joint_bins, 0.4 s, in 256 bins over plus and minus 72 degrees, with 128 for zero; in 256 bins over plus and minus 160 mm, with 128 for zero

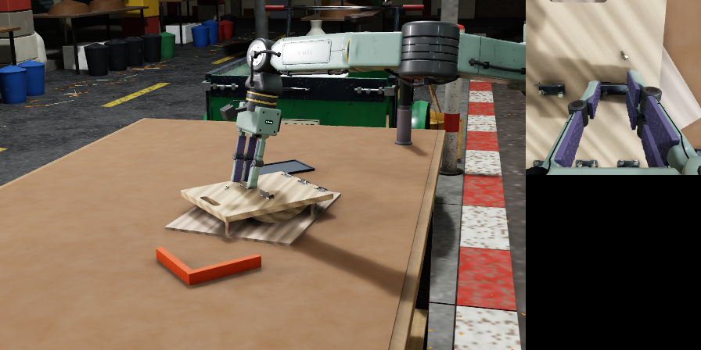R joints -56 102 97 90 91 81 -82, 814 148 65, 16 17 -97, 73 -68 0, 31. Torso joints 610. Base. Camera 386 1511 483, 27 -92 -28, -96 -27 -2

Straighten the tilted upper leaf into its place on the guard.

128 127 127 125 125 129 130 51 128 128 128 128
